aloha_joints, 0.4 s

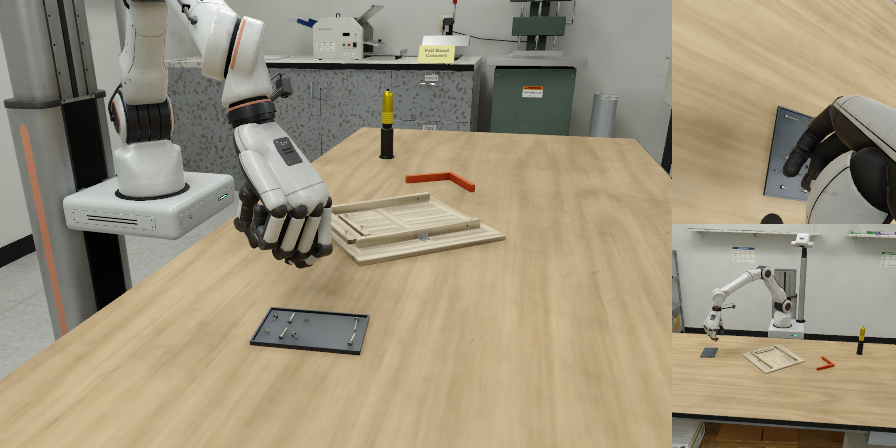R joints 43 30 82 -8 59 -48, 548 -415 844, -33 5 -94, 91 -26 -33, 27, tips 23 29 163, 24 92 157, 9 62 105, -14 58 94, -30 56 84. Torso joints 380. Base. Camera 854 -1109 1167, -27 90 -34, 96 29 -1
[0.749, 0.527, 1.435, -0.136, 1.038, -0.843, 0.20, 0.023, 0.029, 0.163, 0.024, 0.092, 0.157, 0.009, 0.062, 0.105, -0.014, 0.058, 0.094, -0.030, 0.056, 0.084, 0.380, 0.000, 0.000, 0.000]

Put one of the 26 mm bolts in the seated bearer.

[0.823, 0.686, 1.234, 0.053, 1.194, -1.312, 0.07, 0.024, 0.041, 0.155, 0.025, 0.082, 0.157, 0.009, 0.062, 0.106, -0.014, 0.057, 0.093, -0.030, 0.056, 0.084, 0.380, 0.000, 0.000, 0.000]
